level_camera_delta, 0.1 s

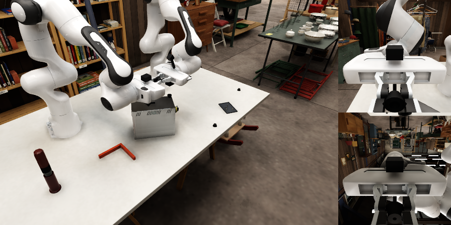R -58 515 978, 70 -1 71, -71 0 70, 17. L -38 515 999, -70 0 -72, -72 0 70, 24. Camera 847, 0 58 81, 100 0 0

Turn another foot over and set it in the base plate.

R500500500500500500515 L500500500500500500497
